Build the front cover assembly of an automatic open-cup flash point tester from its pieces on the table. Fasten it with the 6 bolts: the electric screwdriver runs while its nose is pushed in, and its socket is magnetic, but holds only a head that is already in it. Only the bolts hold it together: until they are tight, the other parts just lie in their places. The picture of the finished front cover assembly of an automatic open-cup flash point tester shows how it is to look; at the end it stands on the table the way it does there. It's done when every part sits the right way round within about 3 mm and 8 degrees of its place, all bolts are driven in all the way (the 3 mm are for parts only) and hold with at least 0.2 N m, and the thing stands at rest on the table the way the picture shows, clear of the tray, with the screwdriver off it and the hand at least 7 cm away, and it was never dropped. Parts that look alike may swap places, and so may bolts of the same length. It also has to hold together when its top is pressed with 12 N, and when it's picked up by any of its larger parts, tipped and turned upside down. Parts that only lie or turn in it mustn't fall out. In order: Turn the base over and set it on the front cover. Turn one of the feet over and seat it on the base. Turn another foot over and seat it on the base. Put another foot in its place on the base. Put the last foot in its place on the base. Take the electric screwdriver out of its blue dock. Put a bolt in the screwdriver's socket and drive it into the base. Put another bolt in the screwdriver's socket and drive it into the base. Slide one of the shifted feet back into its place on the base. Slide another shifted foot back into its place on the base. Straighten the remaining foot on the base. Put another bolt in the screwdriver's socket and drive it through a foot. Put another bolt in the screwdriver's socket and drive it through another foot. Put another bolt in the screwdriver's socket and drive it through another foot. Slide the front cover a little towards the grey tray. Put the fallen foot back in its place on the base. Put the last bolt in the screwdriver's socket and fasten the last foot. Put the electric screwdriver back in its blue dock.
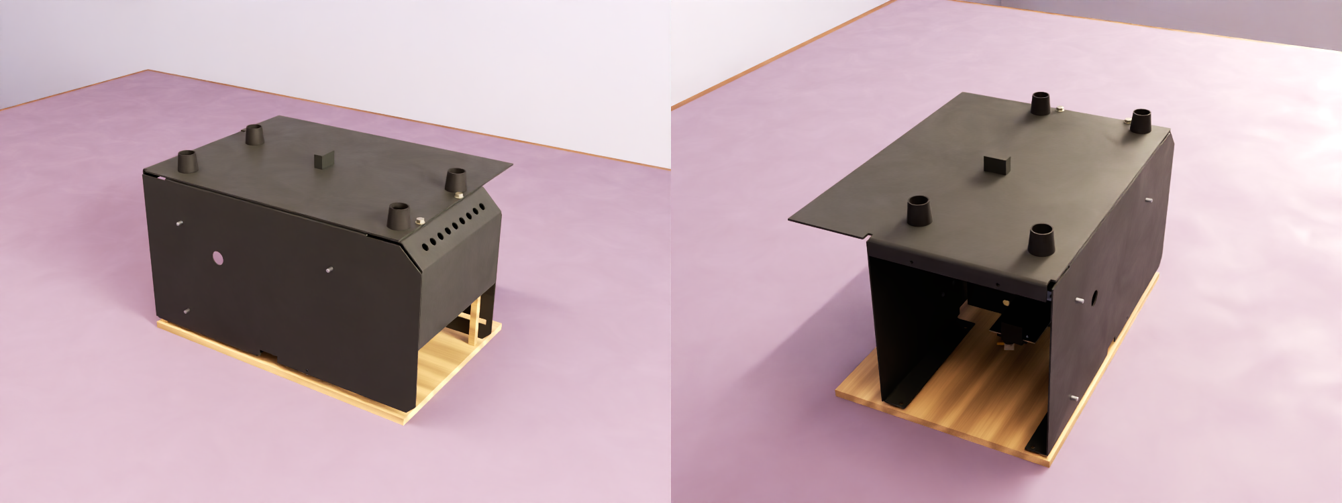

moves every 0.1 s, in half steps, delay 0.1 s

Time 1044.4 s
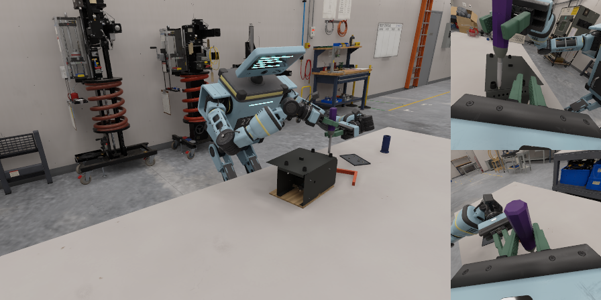C520 R617580540593538497497500400029e501601550 L614598557406514468468500595014e647606648

hold
hold
hold
hold
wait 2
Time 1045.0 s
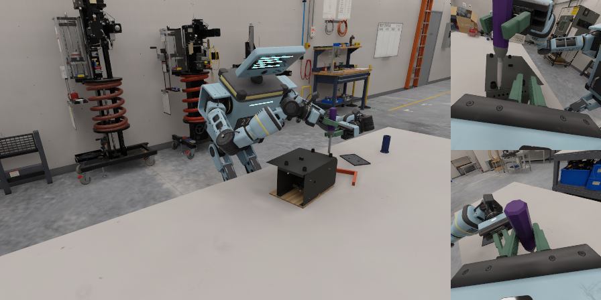C520 R617580540593538497497500400029e501601550 L614598557406514468468500595014e647606648

hold
R500502500
R501502503
R500502500
R501502498
hold
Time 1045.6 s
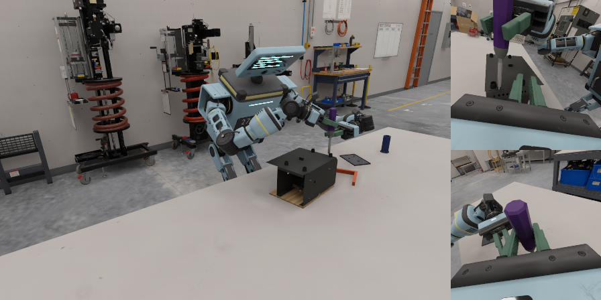C520 R617581540593538497497500400029e501601550 L614598557406514468468500595014e647606648

R503502502
R502502501
R497502501
R498496499
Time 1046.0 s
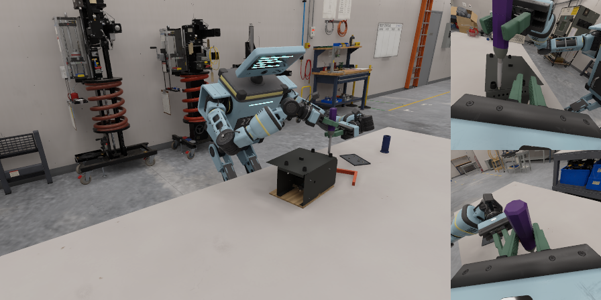C520 R617581540592538497497500400029e501601550 L614598557406514468468500595014e647606648

R501496498
R503500499
R502504501
hold
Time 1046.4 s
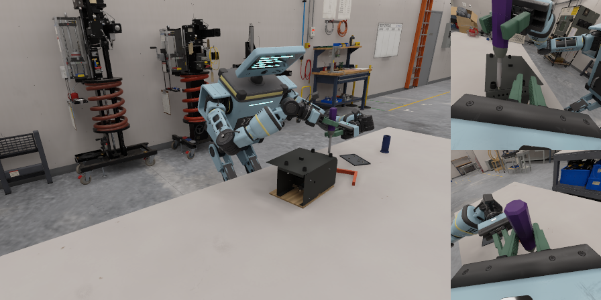C520 R617580540593538497497500400029e501601550 L614598557406514468468500595014e647606648

R500502500
hold
hold
hold
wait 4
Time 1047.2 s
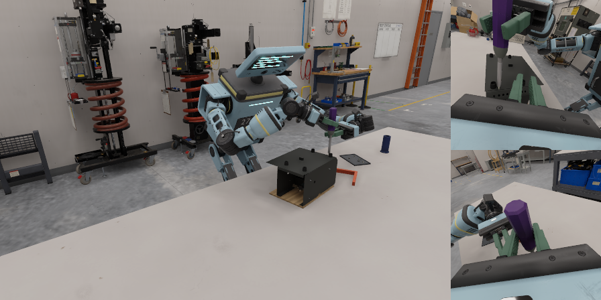C520 R617580540593538497497500400029e501601550 L614598557406514468468500595014e647606648

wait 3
R501500498
R502500501
hold
R499500502
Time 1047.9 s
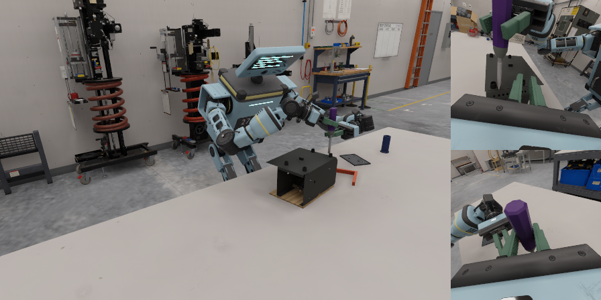C520 R617580540593538497497500400029e501601550 L614598557406514468468500595014e647606648

hold
R501500498
hold
R501496503
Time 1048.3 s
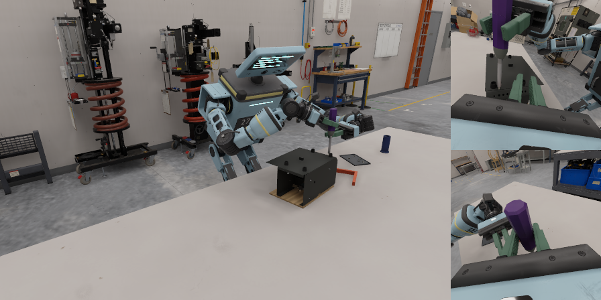C520 R617581540592538497497500400029e501601550 L614598557406514468468500595014e647606648

hold
R500500500
R498502499
R498502499
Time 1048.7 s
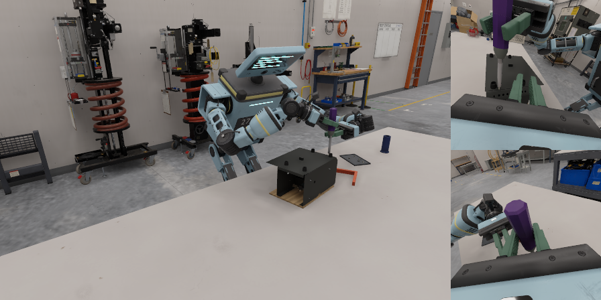C520 R617581540593538497497500400029e501601550 L614598557406514468468500595014e647606648

R500502500
R500500500
hold
hold
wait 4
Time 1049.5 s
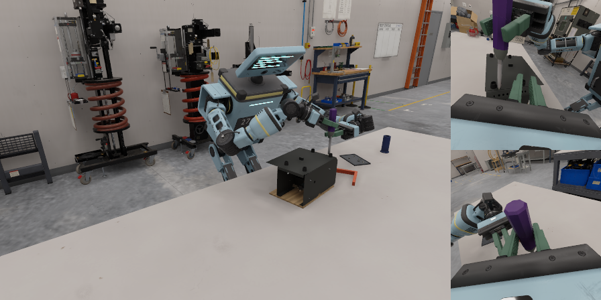C520 R617581540593538497497500400029e501601550 L614598557406514468468500595014e647606648

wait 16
R504502501
R506504502
R501504503
R496502502
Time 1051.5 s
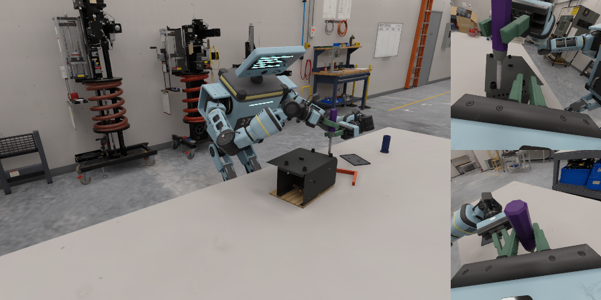C520 R617582540592538497497500400029e501601550 L614598557406514468468500595014e647606648

R498504499
R504504498
R503502502
R501502506
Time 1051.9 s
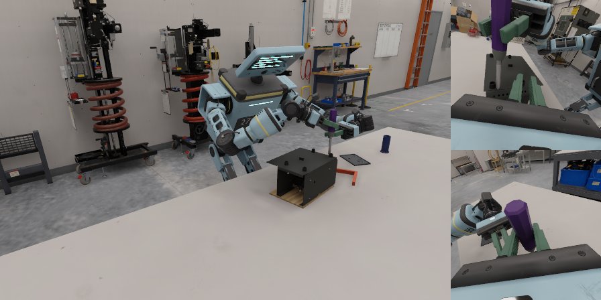C520 R617582540593538497497499400029e501601550 L614598557406514468468500595014e647606648

R498502503
R498502499
R503502499
R506500502
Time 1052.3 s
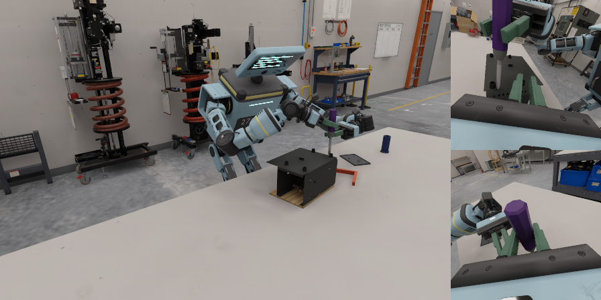C520 R617582540593537497497499400029e501602550 L614598557406514468468500595014e647606648

R502500504
R497500505
R497500501
R499500497
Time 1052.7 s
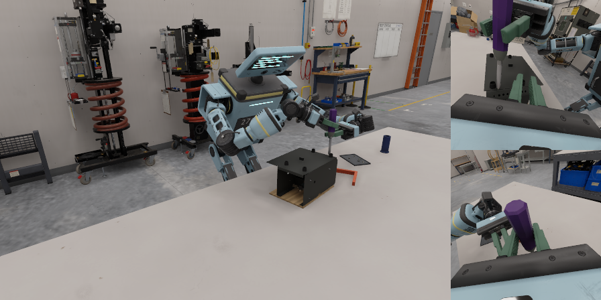C520 R617582540593537497497499400029e501601550 L614598557406514468468500595014e647606648

R501500498
R501500503
hold
R501500503
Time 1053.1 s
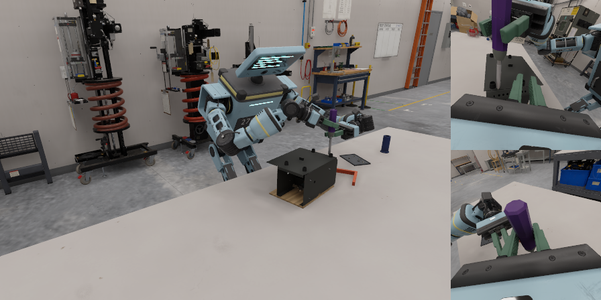C520 R617582540593538497497499400029e501601550 L614598557406514468468500595014e647606648

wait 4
Re507508505
hold
hold
hold
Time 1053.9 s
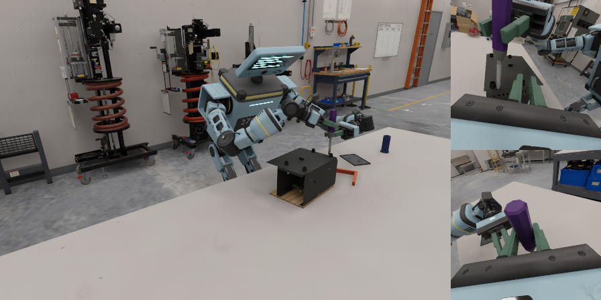C520 R617582540593538497497499400029e502602551 L614598557406514468468500595014e647606648

hold
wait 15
R498500506
R496502509
R498502506
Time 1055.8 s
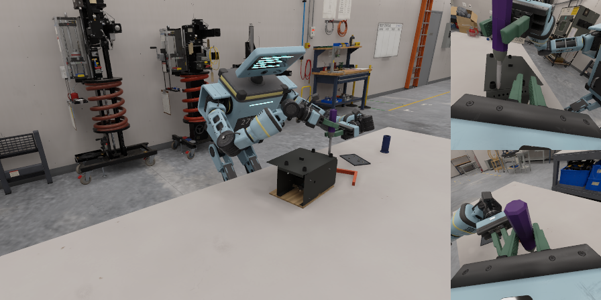C520 R617582540593537497497499400029e501602551 L614598557406514468468500595014e647606648

R502502501
R503504502
R503502507
R498502506
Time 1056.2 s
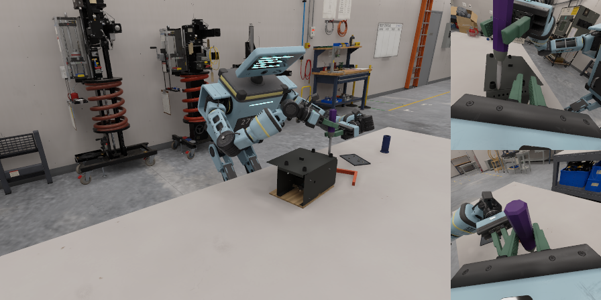C520 R617582540593537497497498400029e501603551 L614598557406514468468500595014e647606648

R496502502
R500502500
R504502501
R504502505
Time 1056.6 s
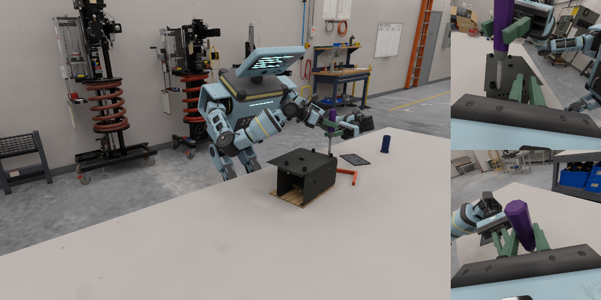C520 R617582540593537497497498400029e501603551 L614598557406514468468500595014e647606648

R499502509
R497502505
R498502499
R502502501
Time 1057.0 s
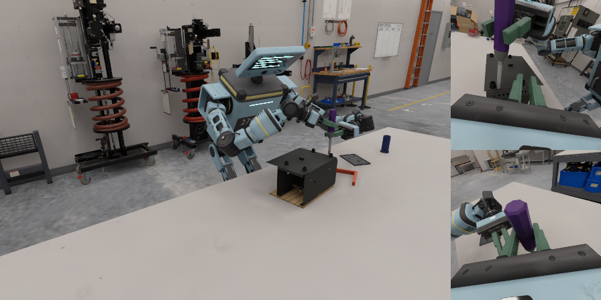C520 R617582540593537496497497400029e501603551 L614598557406514468468500595014e647606648

R505502506
R503502507
R499502504
hold
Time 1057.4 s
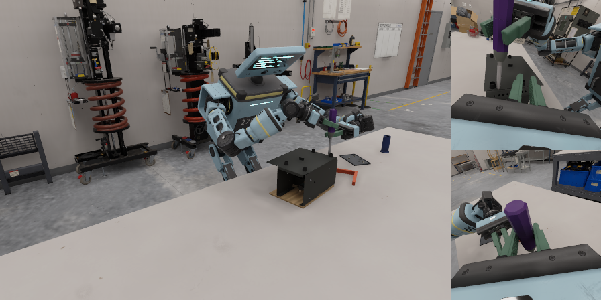C520 R617582540593538496497498400029e502602551 L614598557406514468468500595014e647606648

hold
hold
hold
hold
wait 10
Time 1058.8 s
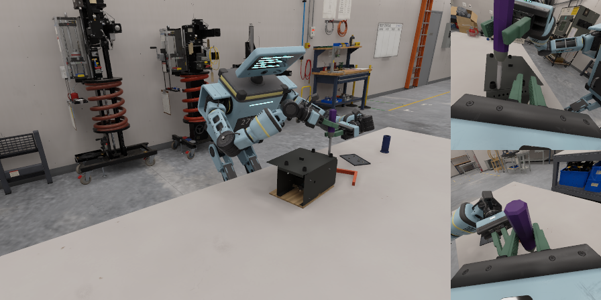C520 R617582540593537496497498400029e501603551 L614598557406514468468500595014e647606648

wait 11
R499502502
hold
R501502506
R502502508
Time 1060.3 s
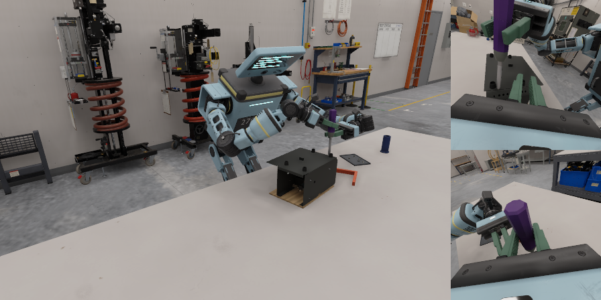C520 R617582540593537497497498400029e501603551 L614598557406514468468500595014e647606648

R497502508
R497502505
R501502503
R503502502
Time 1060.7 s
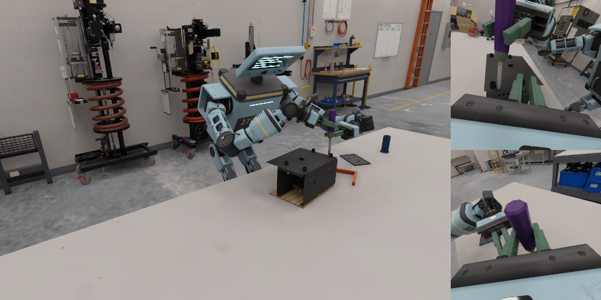C520 R617582541593537496497497400029e501603551 L614598557406514468468500595014e647606648

R503502507
R499502509
R497502505
R497502501
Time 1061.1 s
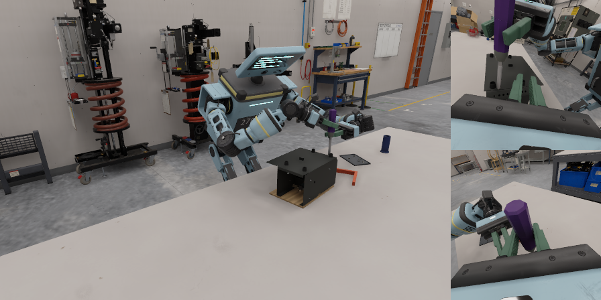C520 R617582541593537496497497400029e501603551 L614598557406514468468500595014e647606648

R503502502
R505502506
R500502507
R495502507
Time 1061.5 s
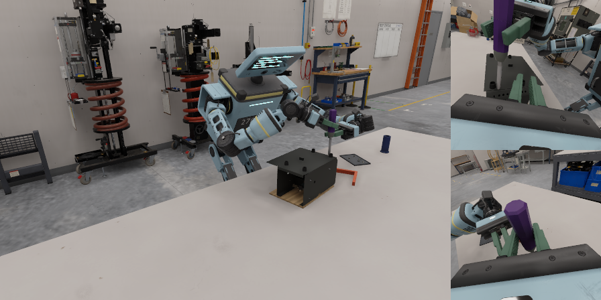C520 R617582540593537496497498400029e502603551 L614598557406514468468500595014e647606648

R497502505
R499502504
R502502504
hold
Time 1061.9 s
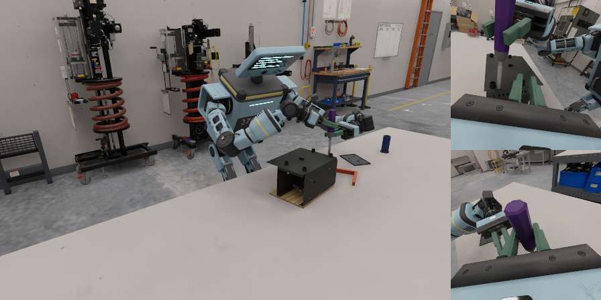C520 R617582541593537496497497400029e501603551 L614598557406514468468500595014e647606648

hold
hold
hold
hold
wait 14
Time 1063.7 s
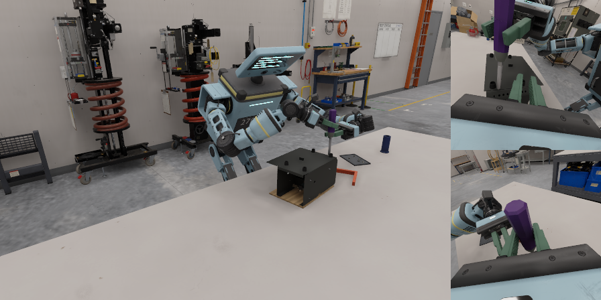C520 R617582541593537496497498400029e501603551 L614598557406514468468500595014e647606648

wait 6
R502502508
hold
R497502508
R497502505
R501502503
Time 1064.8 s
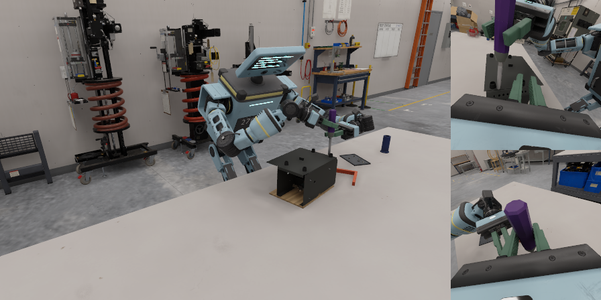C520 R617582541593537496497497400029e501603551 L614598557406514468468500595014e647606648

R503502502
R502502508
R499502509
R497502505
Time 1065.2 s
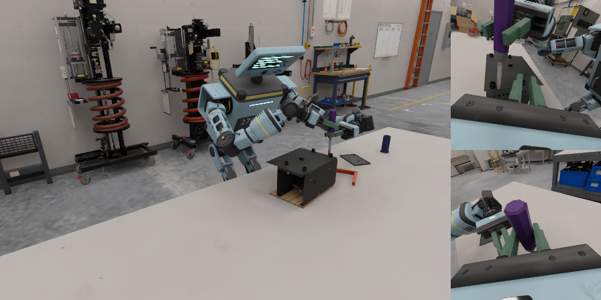C520 R617582541593537496497497400029e501603551 L614598557406514468468500595014e647606648

R499502502
R502502504
R503502507
R499502509
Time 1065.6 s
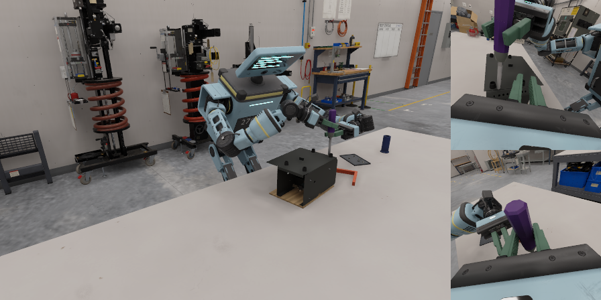C520 R617582541593537496497498400029e501603551 L614598557406514468468500595014e647606648

R495502507
R499502502
R502502501
hold
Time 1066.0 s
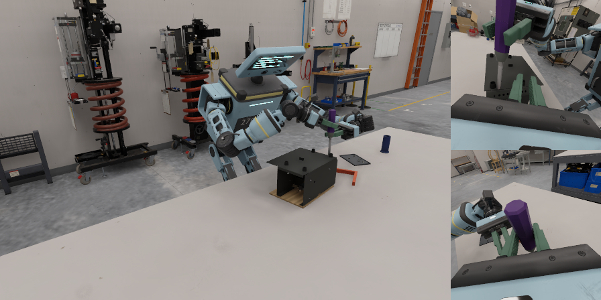C520 R617582541593537496497497400029e501603551 L614598557406514468468500595014e647606648

R500502507
hold
hold
hold
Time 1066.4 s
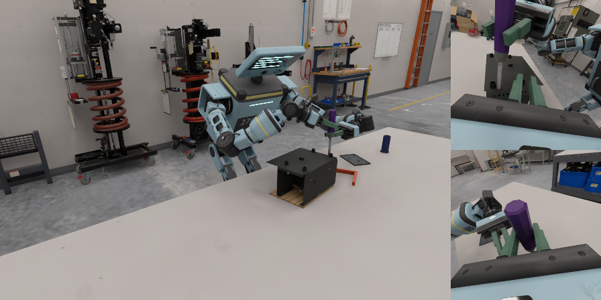C520 R617582541593537496497497400029e501603551 L614598557406514468468500595014e647606648

hold
hold
hold
hold
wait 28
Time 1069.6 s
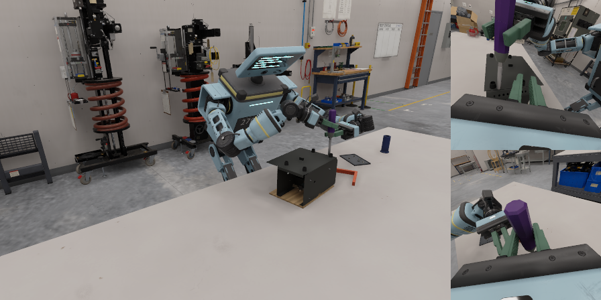C520 R617583541593537496497497400029e501603551 L614598557406514468468500595014e647606648

hold
hold
hold
hold
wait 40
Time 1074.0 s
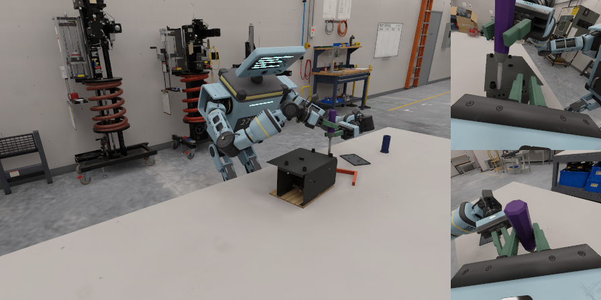C520 R617583541593537496497497400029e501603551 L614598557406514468468500595014e647606648

hold
hold
hold
hold
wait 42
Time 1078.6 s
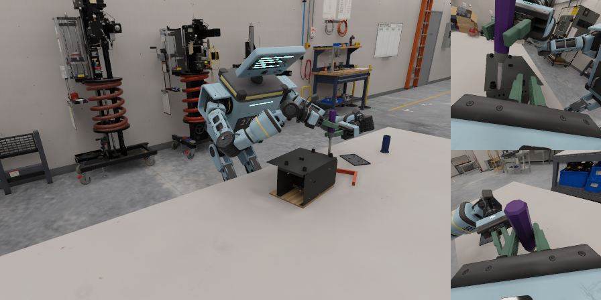C520 R617583541593537496497497400029e501603551 L614598557406514468468500595014e647606648

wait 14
R499498504
R501498503
R502498501
R500498500
R500496500
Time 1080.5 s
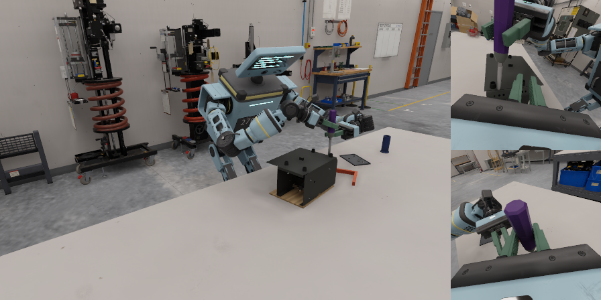C520 R617583540593538497497498400029e501603551 L614598557406514468468500595014e647606648

R498496499
R498496499
R499496497
hold
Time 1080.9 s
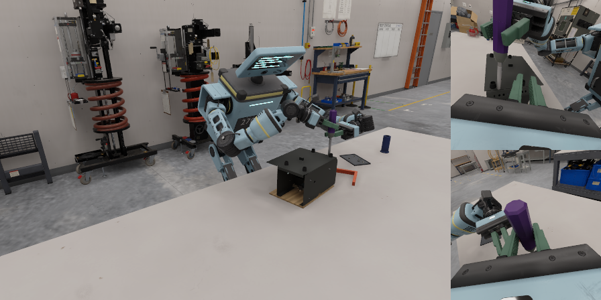C520 R617583540593538497497499400029e501603551 L614598557406514468468500595014e647606648

hold
hold
hold
hold
